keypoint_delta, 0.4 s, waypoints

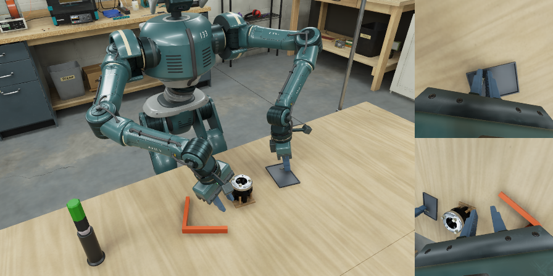R 22 640 617, 33 94 11, -63 30 -71, 30. L 252 701 840, 22 97 -4, -18 0 -98, 9. Base. Camera 721, -3 56 83, 100 5 0

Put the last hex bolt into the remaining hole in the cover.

R501500501498501498498500498 L497500500499500496502500505 B500500500
